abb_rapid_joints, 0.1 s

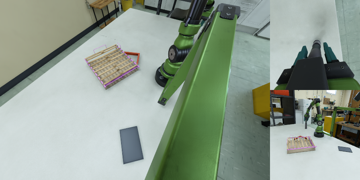R joints 49 11 -48 116 4 44 -24, -18 -416 168, -1 -34 -94, -100 4 -1, 55. Camera 12 444 528, 23 -41 -88, -87 -49 0
MoveAbsJ [48.8,10.7,-48.2,115.6,3.7,44.0,-24.2], vmax, fine, tool0;
g_MoveTo 55.2;

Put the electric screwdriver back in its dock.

MoveAbsJ [45.5,6.3,-49.9,119.4,-1.3,42.8,-19.6], vmax, fine, tool0;
